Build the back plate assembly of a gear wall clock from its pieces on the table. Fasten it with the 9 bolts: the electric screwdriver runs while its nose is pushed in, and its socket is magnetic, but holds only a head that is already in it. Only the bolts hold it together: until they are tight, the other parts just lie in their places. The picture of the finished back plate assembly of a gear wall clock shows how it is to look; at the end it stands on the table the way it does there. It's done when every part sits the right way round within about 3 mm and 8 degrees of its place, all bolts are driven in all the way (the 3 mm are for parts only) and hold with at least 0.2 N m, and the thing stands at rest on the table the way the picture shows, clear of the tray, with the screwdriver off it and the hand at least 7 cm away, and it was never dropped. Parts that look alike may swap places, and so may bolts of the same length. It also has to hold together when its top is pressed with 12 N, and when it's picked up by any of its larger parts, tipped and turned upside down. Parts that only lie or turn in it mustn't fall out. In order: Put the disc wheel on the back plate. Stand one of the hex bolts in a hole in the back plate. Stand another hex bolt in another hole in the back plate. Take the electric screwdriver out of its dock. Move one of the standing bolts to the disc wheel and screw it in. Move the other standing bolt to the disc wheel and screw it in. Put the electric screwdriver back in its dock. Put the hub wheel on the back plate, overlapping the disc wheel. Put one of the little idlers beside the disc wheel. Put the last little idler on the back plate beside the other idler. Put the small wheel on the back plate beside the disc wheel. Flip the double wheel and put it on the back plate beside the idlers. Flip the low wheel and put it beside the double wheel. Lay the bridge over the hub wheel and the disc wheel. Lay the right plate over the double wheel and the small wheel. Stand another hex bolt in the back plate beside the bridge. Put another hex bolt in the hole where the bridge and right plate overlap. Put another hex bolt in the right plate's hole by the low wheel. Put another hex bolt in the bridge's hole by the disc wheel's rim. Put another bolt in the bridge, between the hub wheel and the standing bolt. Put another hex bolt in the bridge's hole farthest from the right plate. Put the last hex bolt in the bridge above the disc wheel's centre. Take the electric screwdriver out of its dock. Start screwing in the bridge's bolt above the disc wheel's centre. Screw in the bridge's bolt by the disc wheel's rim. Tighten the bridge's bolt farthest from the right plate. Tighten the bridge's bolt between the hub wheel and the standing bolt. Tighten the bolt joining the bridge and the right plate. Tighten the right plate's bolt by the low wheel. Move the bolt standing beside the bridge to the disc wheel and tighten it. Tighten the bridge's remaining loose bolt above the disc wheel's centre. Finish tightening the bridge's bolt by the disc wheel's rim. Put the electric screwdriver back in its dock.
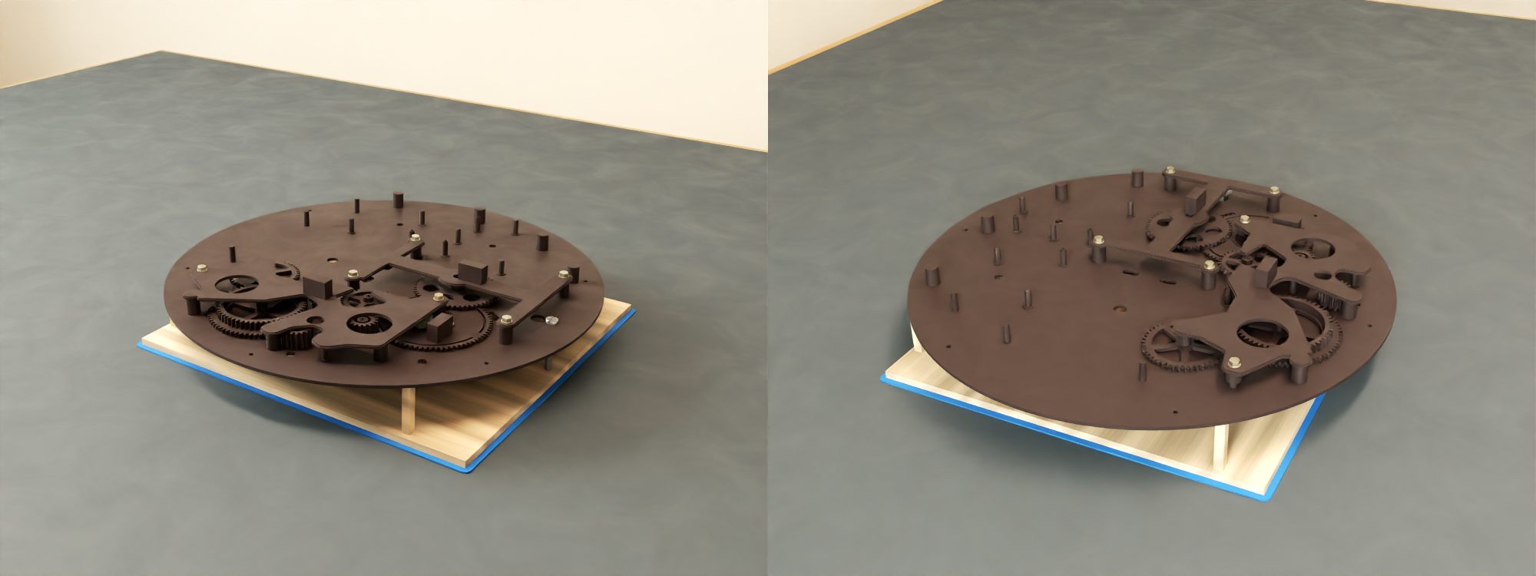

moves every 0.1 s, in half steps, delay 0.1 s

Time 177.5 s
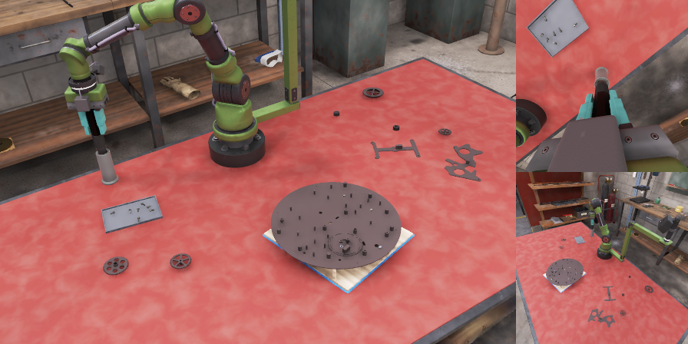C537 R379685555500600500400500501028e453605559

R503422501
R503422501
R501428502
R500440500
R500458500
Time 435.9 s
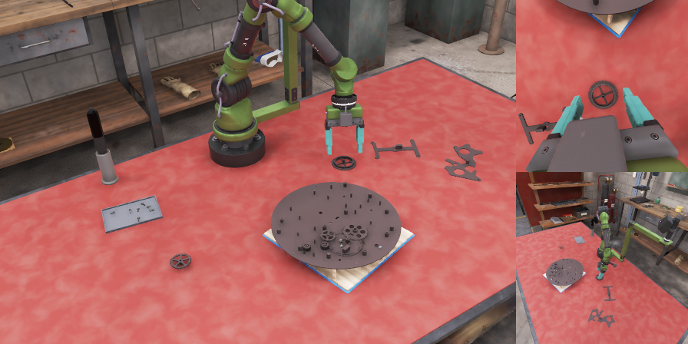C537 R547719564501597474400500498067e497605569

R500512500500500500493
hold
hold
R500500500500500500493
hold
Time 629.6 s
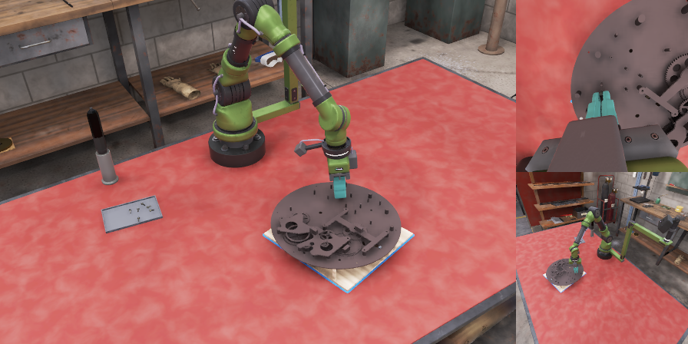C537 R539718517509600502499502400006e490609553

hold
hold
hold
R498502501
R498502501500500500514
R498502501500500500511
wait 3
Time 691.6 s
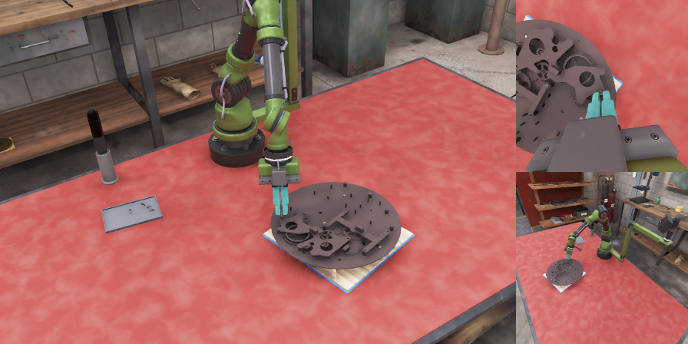C537 R502714496502597475400502501006e496605567

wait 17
R500502500
R500508500
R500510500
R499508498
hold
hold
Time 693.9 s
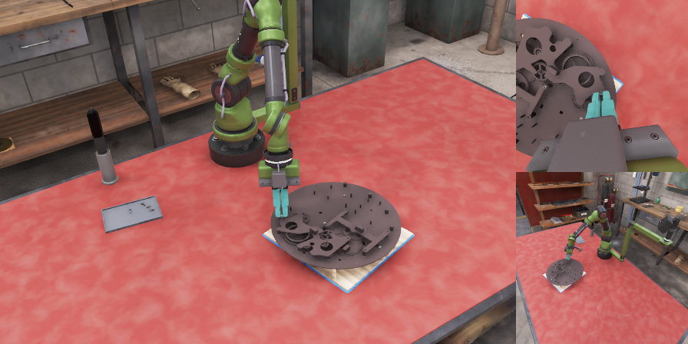C537 R502716496502597475400502501006e497606566

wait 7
R501500502
hold
hold
hold
hold
hold
hold
R500500500500500500514
R500500500500500500511
hold
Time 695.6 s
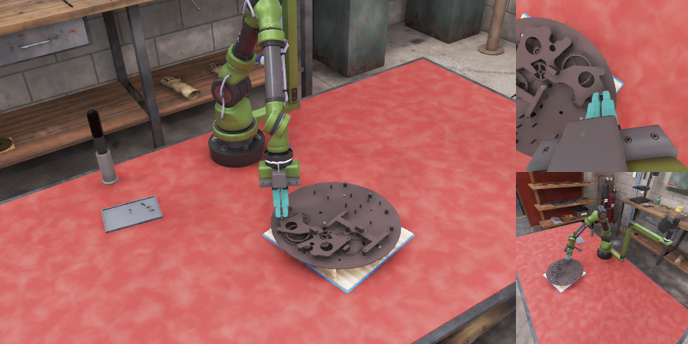C537 R502716496502597475400502501011e497606566

hold
hold
hold
hold
hold
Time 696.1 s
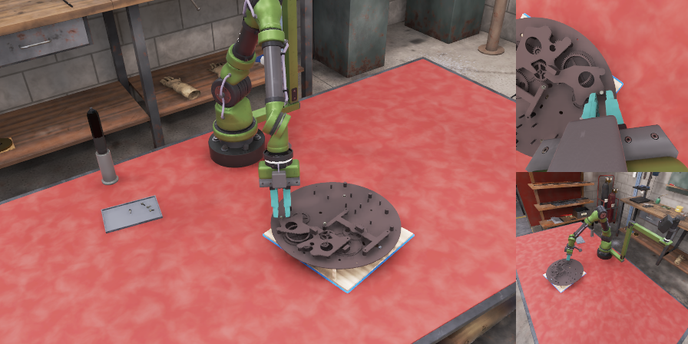C537 R502716496502597475400502501017e497606566

hold
hold
hold
hold
hold
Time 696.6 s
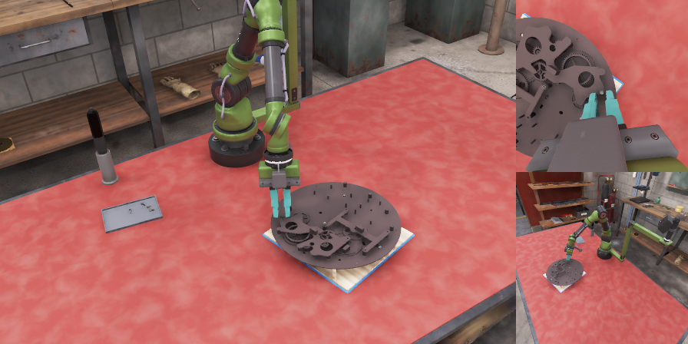C537 R502716496502597475400502501017e497606566

hold
hold
hold
hold
hold
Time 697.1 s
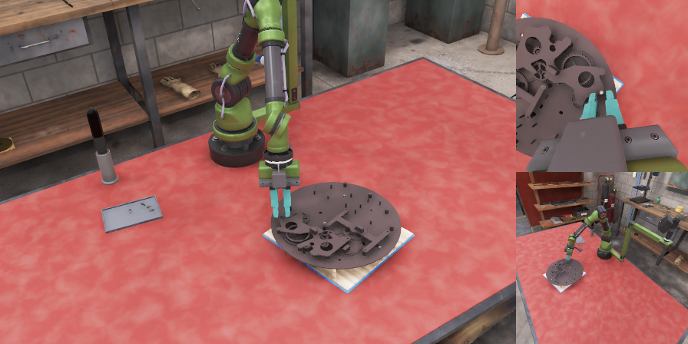C537 R502716496502597475400502501017e497606566

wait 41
R500498500
R500492500
R500486500500500500503
R494484501500504500500
R485486502500510500500
R465492508500526500500
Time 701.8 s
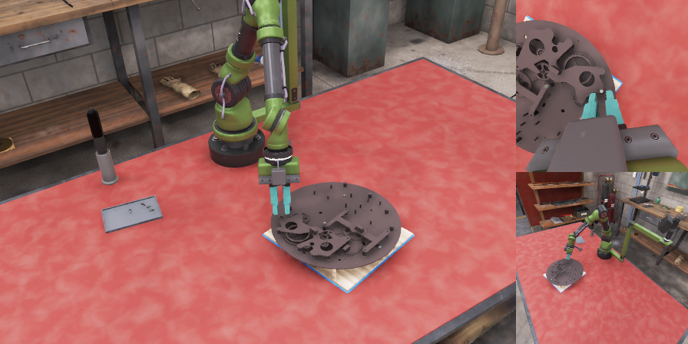C537 R501713496501597475400502503020e495604568

R442498513500542500500
R419496518500558500500
R401494522500570500500
R391498526500576500500
R391500526500578500500e520508494
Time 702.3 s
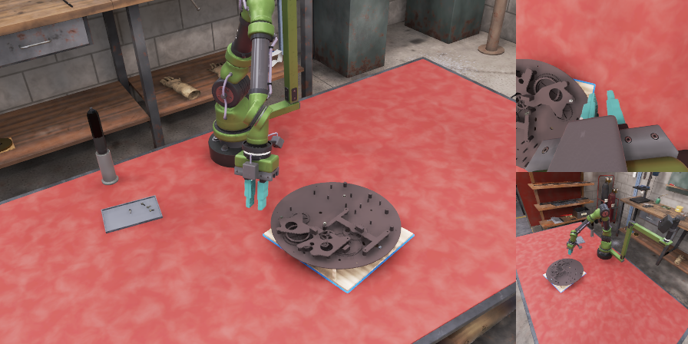C537 R478711502488597478418503557020e494603571

R390500524501576502500
R391500521501570502500
R391500521500556500500
R391500521502540499500
R392500520503522498500
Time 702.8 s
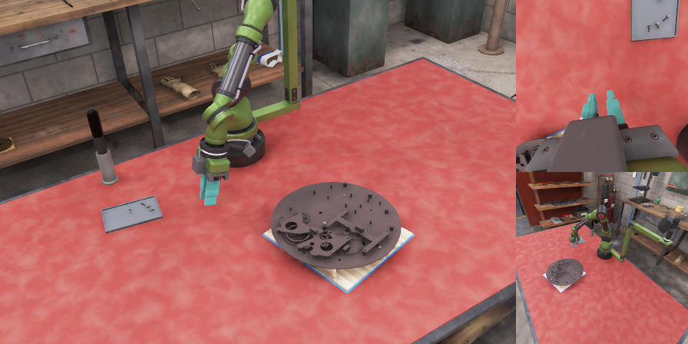C537 R451711508479597488460503592020e494606563

R396500518503508493500
R398502519505502490500
R400506520508500486500
R400520525508500483500
R404532527507500484500
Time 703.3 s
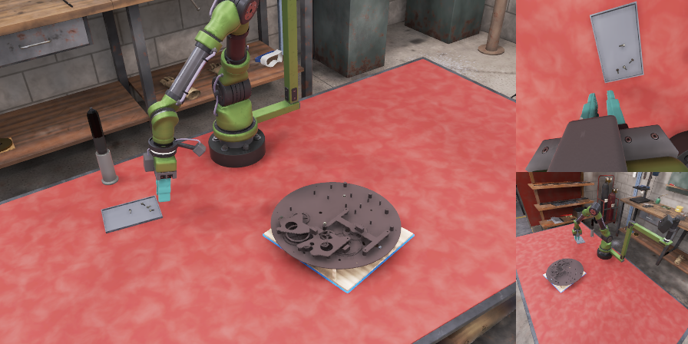C537 R420714514490599496467501594020e475607550

R416544524506500487500
R431550517505500490500
R455540511503500493500
R478526507502500496500
R492512503
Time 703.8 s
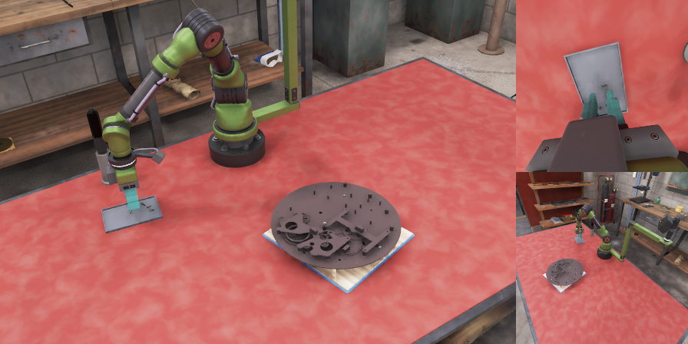C537 R404724518499600500467500594020e460616538

hold
hold
hold
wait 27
R500502500
R501504502499502498500
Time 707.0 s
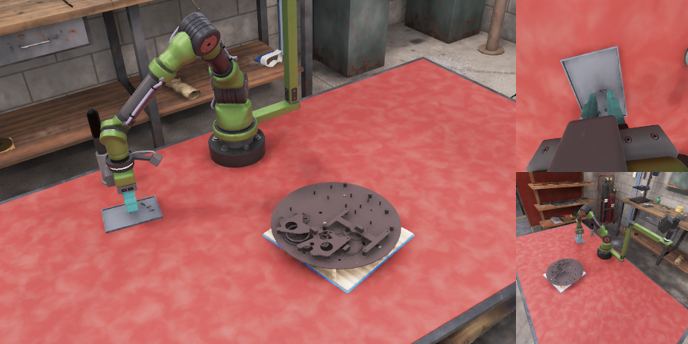C537 R404725519499600500467500594020e460616538

R502508503
R502512503500502500500
R501514502
R501512502
R501508502
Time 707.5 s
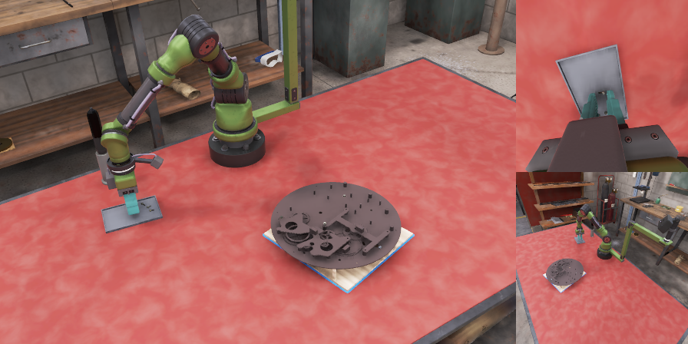C537 R404728519500600500468500595020e459617537

R500506500
hold
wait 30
R500500500500500500495
hold
hold
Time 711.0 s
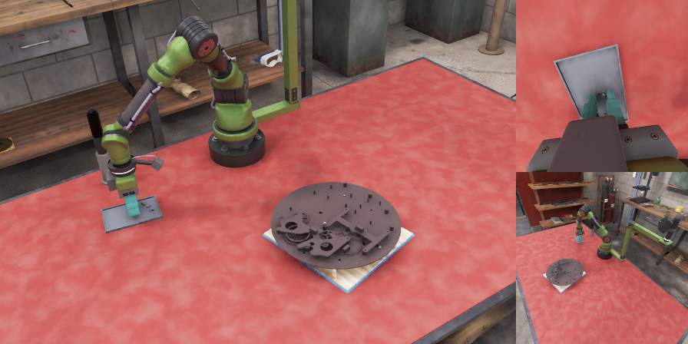C537 R404728519500600500468500595020e458618536

R500500500500500500495
hold
R500500500500500500497
hold
R500500500500500500497
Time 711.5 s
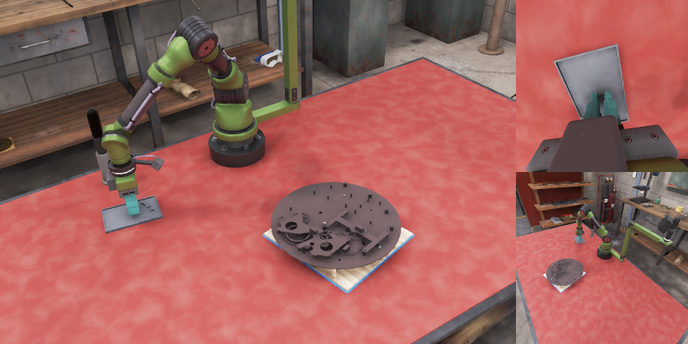C537 R404728519500600500468500595011e458617536

R500500500500500500497
R500500500500500500497
R500500500500500500497
R500500500500500500497
R500500500500500500497
R500500500500500500497
R500500500500500500497
R500500500500500500497
R500500500500500500497
R500500500500500500497
R500500500500500500497
R500500500500500500497
R500500500500500500497
R500500500500500500497
R500500500500500500497
R500500500500500500497
R500500500500500500497
R500500500500500500497
R500500500500500500497
R500500500500500500497
R500500500500500500497
R500500500500500500497
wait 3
R500500500500500500497
hold
hold
R500496500
R502490499500502500500
R502488499500506500500
R500490500500514500500
R499494498500524500500
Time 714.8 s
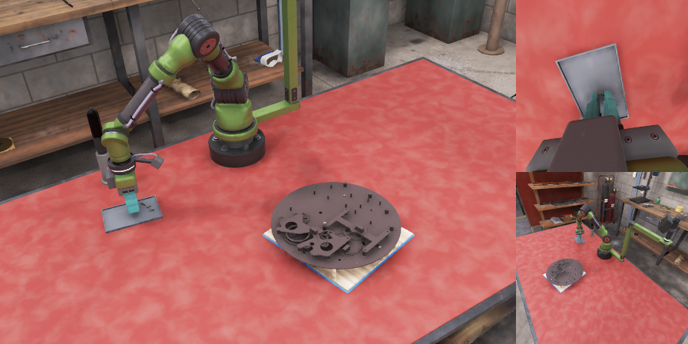C537 R404726519500600500474500596011e460617537

R497498495500534500500
R498500497500534500497
R501502497500526500497
R500506500500516500497
R499508498500506500497
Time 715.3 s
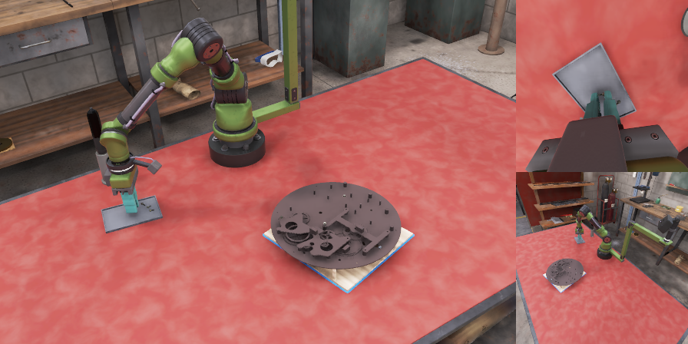C537 R404727518500600500499500600011e461619534

R497506499500500500497
R500504500500500500497
hold
R500500500
hold
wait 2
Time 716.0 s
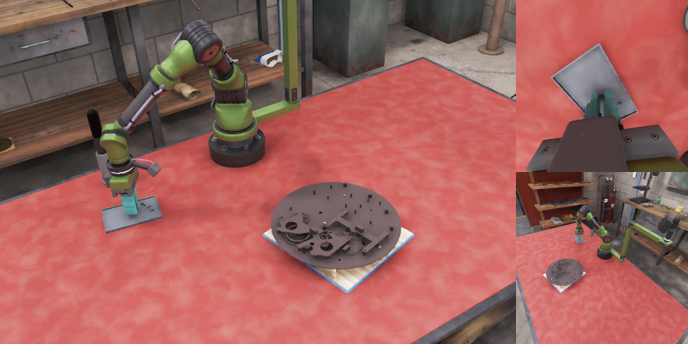C537 R404727518500600500499500600011e461619534

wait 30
R500502500
hold
R498504501
hold
hold
hold
hold
hold
R500500500500500500514
R500500500500500500509
hold
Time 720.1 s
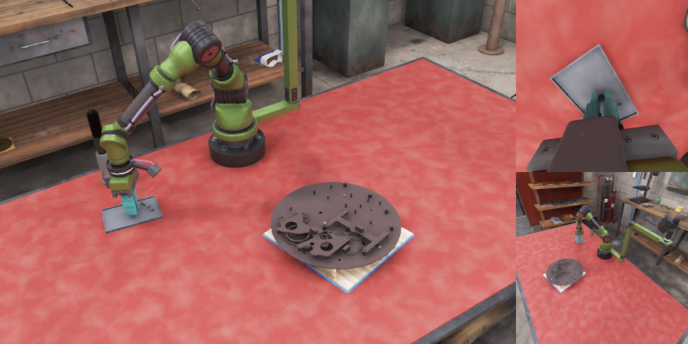C537 R404728518500600500499500600011e461619534

hold
hold
hold
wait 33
R501494502
R502486503500504500496
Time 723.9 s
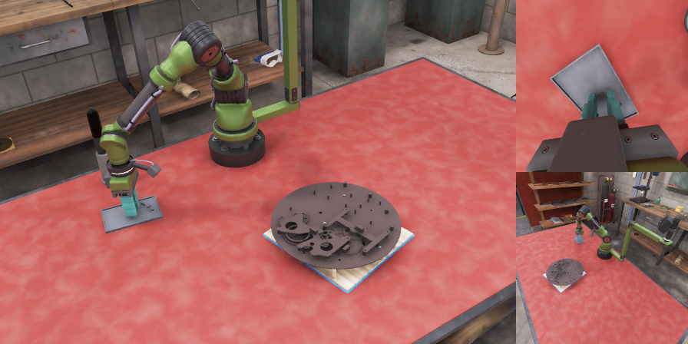C537 R404728518500600500499500600020e461619534

R508482509500516500500e519494504
R514484515500530500500
R520490525500548500506
R527496532500562500500
R529500536499570498500
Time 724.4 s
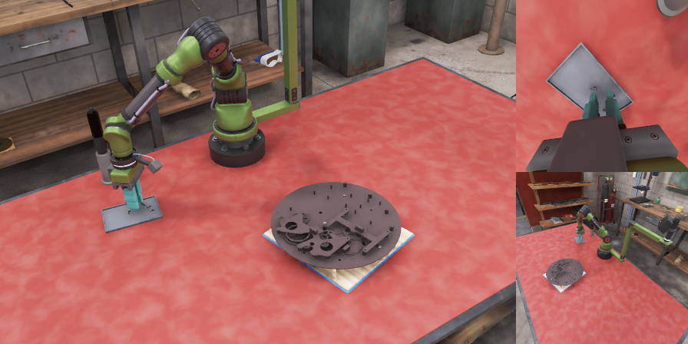C537 R408724524500600500534500594016e468617535

R529502536497572495500
R531502535490574488500
R528500530479574478500
R506498506463572471500
R482496478446572470500e416494520
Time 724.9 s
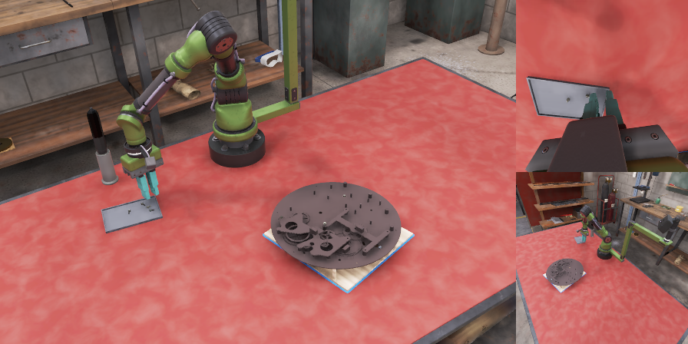C537 R415725532509598485583501555016e464614540

R466494460434568473500
R459494453429560481500
R456490457432546489500e411540490
R458488463434532496500e418560471
R466488472446516501500e430560475
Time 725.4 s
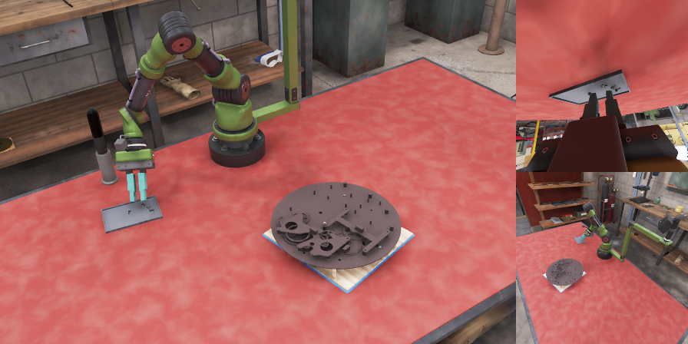C537 R405723521503568427600500503016e440622539

R478490481462506500500e446550485
R491498489478502499500e468536487
R498506497490500499500
Re493514493
hold
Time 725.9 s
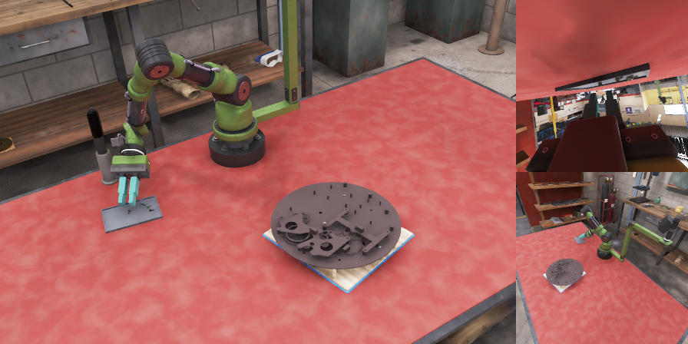C537 R401722518498547412600500498016e432630536

hold
hold
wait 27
R500502500
R502504499e502508492
R502506499500502500500e505514485
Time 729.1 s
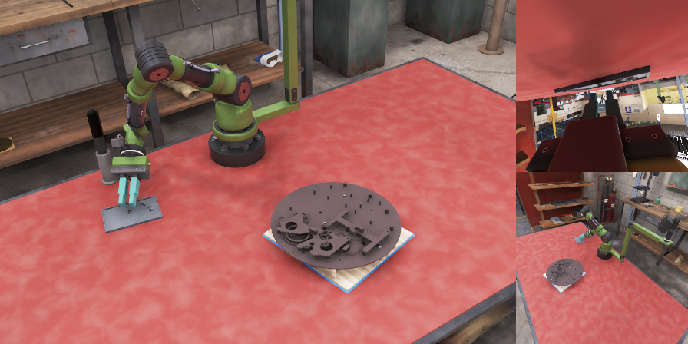C537 R401722517499547412600500498016e432631535

R502510499e505518482
R500510500499502503500
R500510500e502520485
R500508500
R499508498e504518483
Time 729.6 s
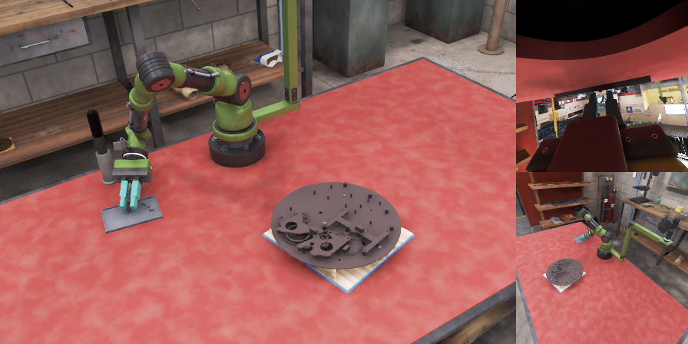C537 R401725517497547412600501497016e433636531

hold
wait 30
R500500500500500500483
hold
hold
hold
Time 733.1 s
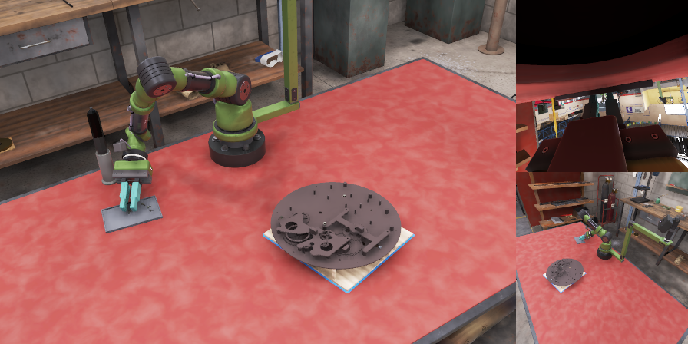C537 R401725517497547412600501497015e433637530

hold
hold
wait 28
R500498500e506504494
R500492500
R506480499e523496488
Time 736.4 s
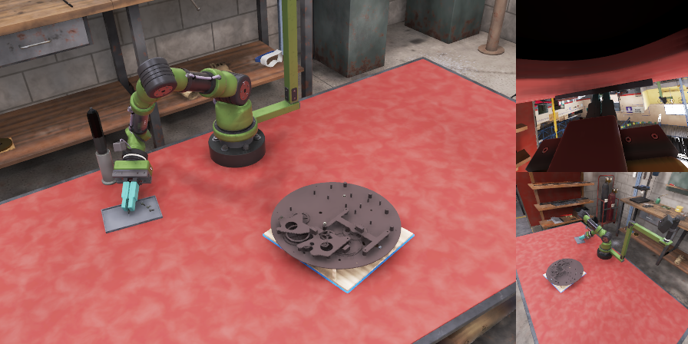C537 R401725517497547412600501497006e434637529

R518460496499498498500e543480490
R538444488499490498500
R556432479500478500500e559426529
R576434474500464500500
R594446469500446500500
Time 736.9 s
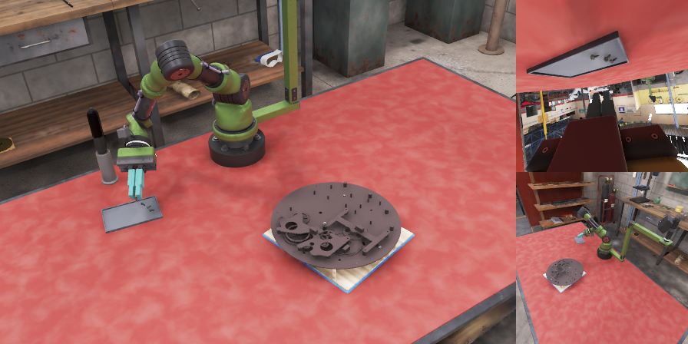C537 R413710513511547412599501513006e449624533

R604464470500432500500
R608480473499426498500
R609492474499424498500
R606498476500422500500
R603502476500422500500
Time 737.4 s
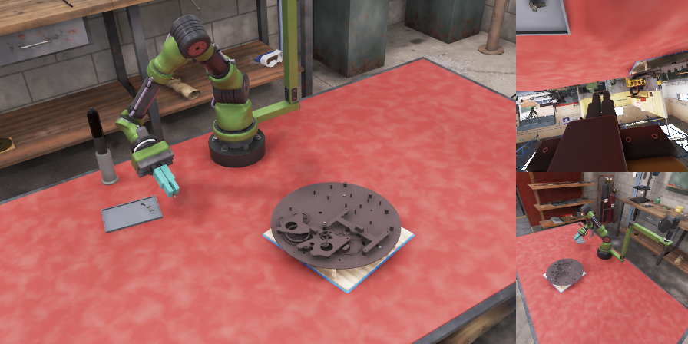C537 R442704505564547439569500572006e455617537

R601500477500424500500
R598498479500424500500
R592500480499424498500e528520473
R587502481499426498500
R588504483500426500500
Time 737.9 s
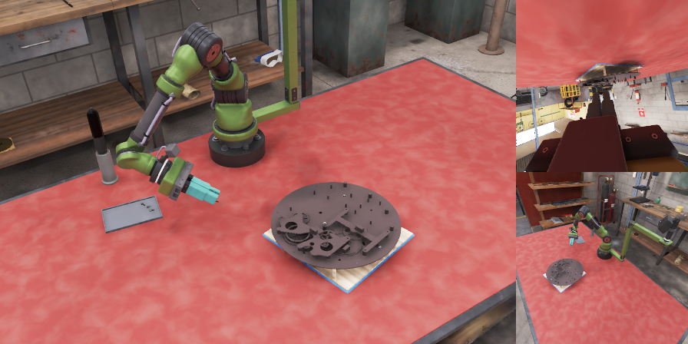C537 R469705499588547497503500600006e462621531

R590504486499424503500
R590500486497426507500
R585500482492426514500
R579502479483426522500
R575506477473426529500
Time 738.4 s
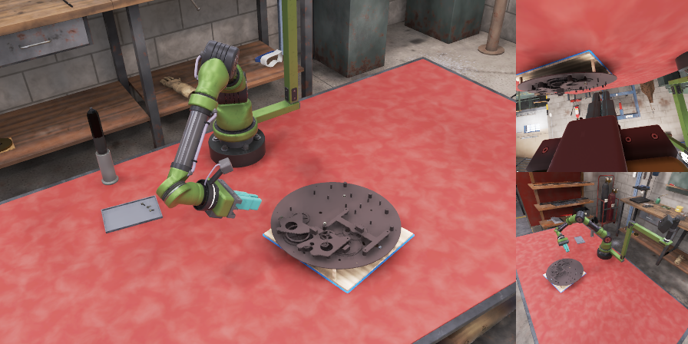C537 R494705494557561555430501572006e475628526

R574512470461426532500
R574514463451426528500
R573512454447426521500
R574508452444426516500
R578506451443426507500e563490541
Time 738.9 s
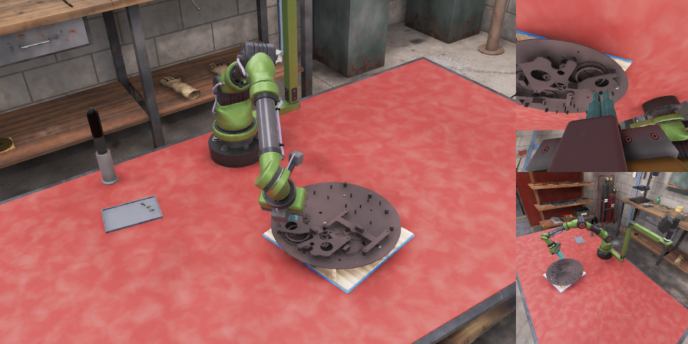C537 R512708483507590542401501515006e496629531

R584502450441426497500
R590502451443426488500
R593502453446428482500
R588504456453434478500
R576506464464444476500
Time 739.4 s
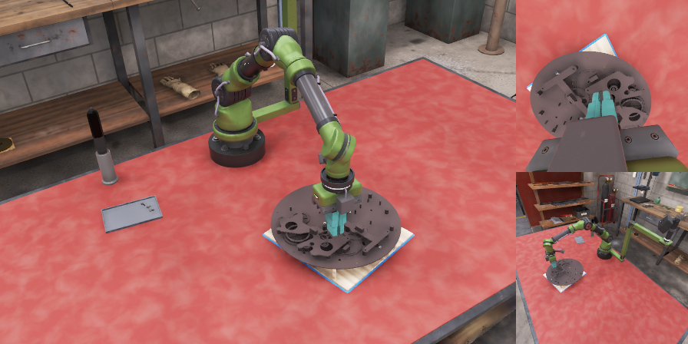C537 R537709470505600494415501448006e504624540

R555518475476458480500
R530526484484474486500
R511526491493490493500
R501518497498498497500
R497510499
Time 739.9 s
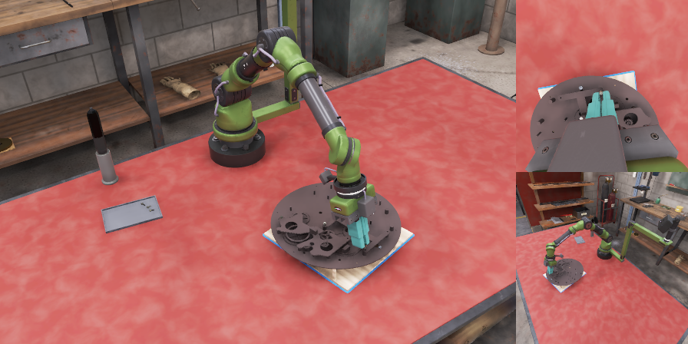C537 R546714466518597483429501430006e503625538

hold
hold
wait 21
R501500502
R503502505
hold
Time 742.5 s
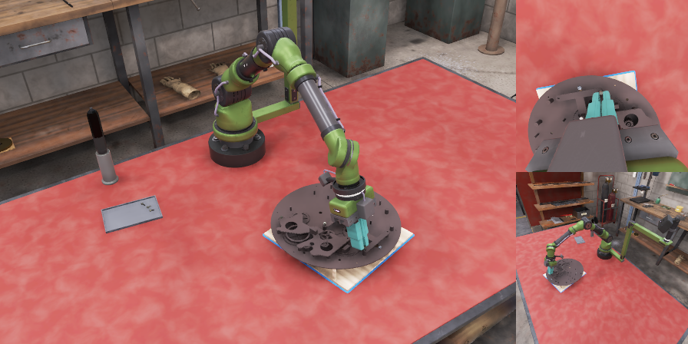C537 R546714467518597483428501430006e503625538

R499500503
hold
R500500500
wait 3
R503500501
hold
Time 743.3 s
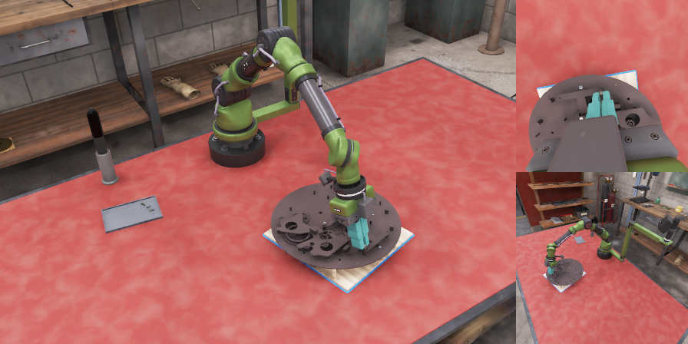C537 R546714467518597483428501430006e503625538

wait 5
R500498500
hold
R499498498
hold
hold
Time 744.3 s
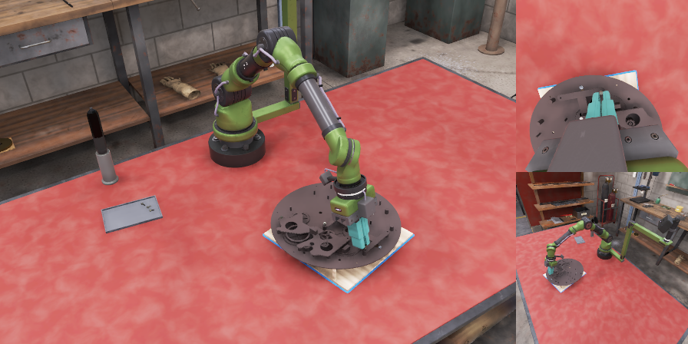C537 R546714467518597483428501430006e503625538

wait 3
R501506502
R501510502
R501508502
hold
hold
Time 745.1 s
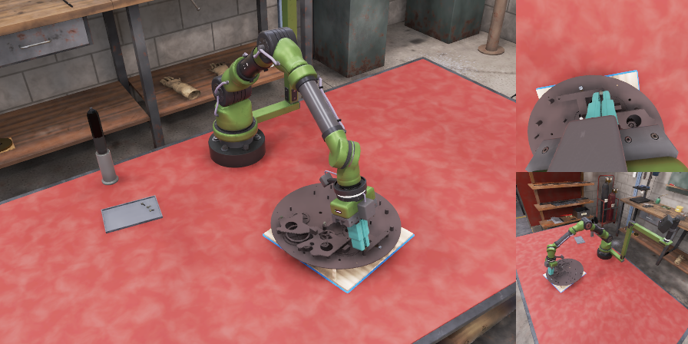C537 R546715467518597483428501430006e503625538

hold
hold
hold
hold
hold
hold
